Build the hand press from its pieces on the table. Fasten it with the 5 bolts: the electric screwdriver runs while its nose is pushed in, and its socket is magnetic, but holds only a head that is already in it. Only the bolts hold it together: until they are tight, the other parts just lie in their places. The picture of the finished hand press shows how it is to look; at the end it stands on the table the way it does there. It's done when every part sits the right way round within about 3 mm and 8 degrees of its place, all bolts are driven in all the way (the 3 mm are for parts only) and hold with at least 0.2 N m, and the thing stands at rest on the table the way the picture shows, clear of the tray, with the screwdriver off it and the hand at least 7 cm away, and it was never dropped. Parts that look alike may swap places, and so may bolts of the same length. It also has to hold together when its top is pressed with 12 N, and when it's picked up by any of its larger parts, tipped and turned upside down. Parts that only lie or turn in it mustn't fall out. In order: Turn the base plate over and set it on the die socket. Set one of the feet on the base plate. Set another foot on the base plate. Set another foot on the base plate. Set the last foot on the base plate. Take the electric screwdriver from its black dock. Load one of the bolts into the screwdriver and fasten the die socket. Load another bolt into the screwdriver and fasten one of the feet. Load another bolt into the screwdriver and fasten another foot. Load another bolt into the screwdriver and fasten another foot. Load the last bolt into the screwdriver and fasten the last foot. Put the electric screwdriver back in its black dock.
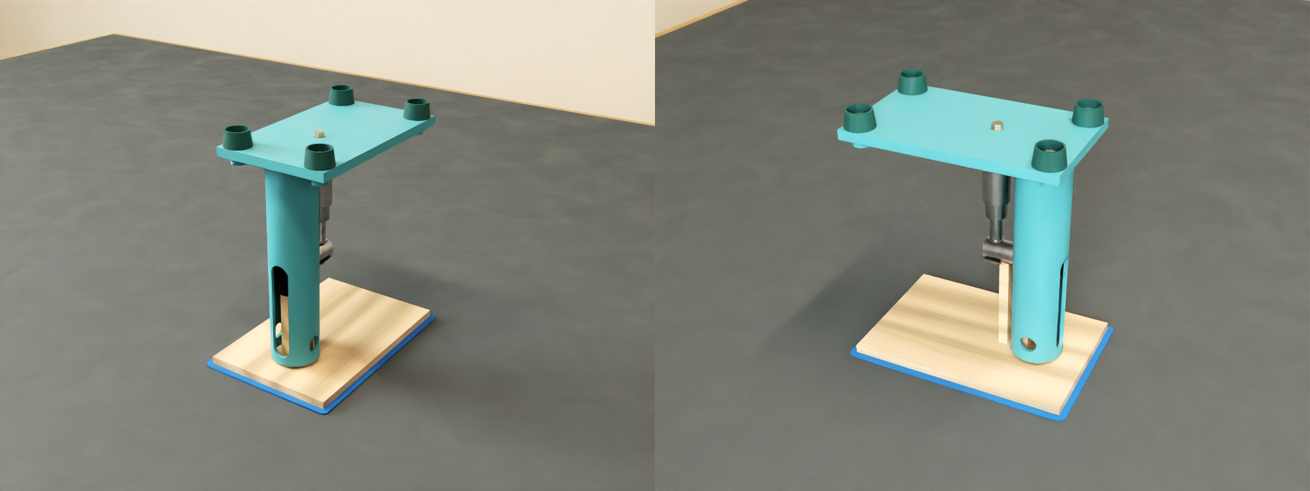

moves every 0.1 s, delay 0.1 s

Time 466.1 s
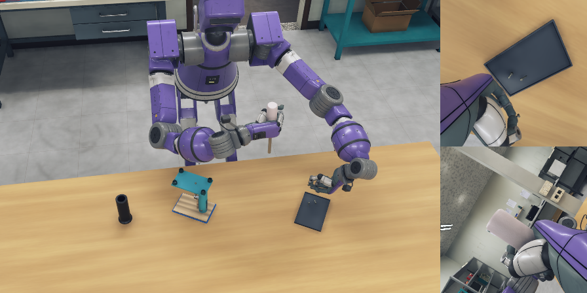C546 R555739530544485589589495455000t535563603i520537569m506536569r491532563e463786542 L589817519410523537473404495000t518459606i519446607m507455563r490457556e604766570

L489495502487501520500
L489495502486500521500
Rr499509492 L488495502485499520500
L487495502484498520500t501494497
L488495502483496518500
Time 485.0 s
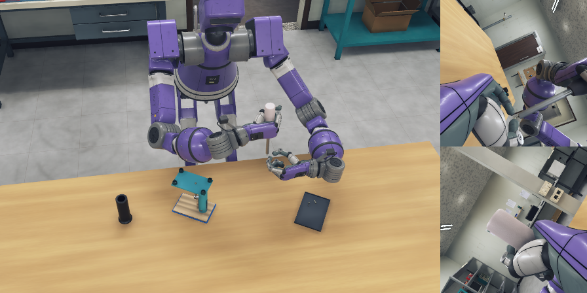C546 R552740529545486588589495454000t535563603i520537569m505536569r491532563e461786542 L552783519422483560562487577003t518466606i518440608m506456572r490460565e597792583

R461509491 L503512495510502484500
R458509490498502502500i501509487e467502504 L496515500511502480500e512486498
R458510489497502503500 L491516503512502478500
R458510490497502503500 L490518504512502479500
R458510489497502502500r499509492 L489518503512502479500
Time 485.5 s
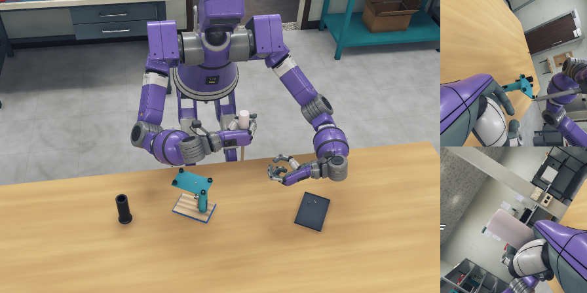C546 R532745524549491587587497450000t535563603i520537569m505536569r491532563e445788544 L552791517420496560555454570003t518466607i518440608m506456574r490460566e601785580

R458512490497501502500 L488518503513502479500
R464514491498501502500 L488516503512502480500
R471515492498501502500 L489514503510502482500
R482512495498501501500 L493510503507502487500
R491509498 L496507502504501492500
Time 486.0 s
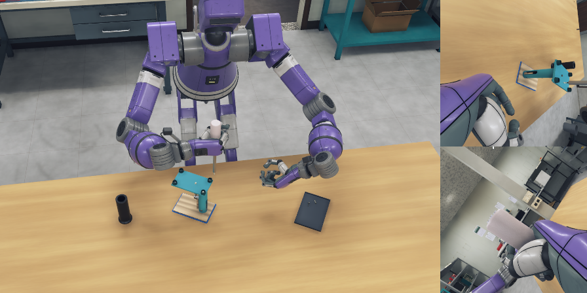C546 R512752519553495585585498447000t535563603i520537569m505536569r491532563e432789549 L547800519424511564535424554003t518466607i518440608m506456574r490460566e602780576

L499503501502500496500
R500501500
Rm501510488 L500500500
hold
hold
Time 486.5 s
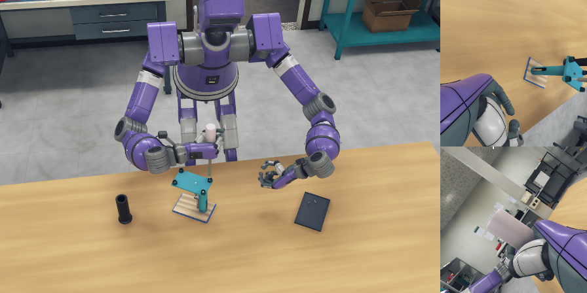C546 R510755519553496585585498447000t535563603i520537569m506536569r491532563e431790550 L546802519425514565529419551003t518466607i518440608m506456574r490460566e601780575

hold
hold
hold
Rm500510488
hold
Rr499509491
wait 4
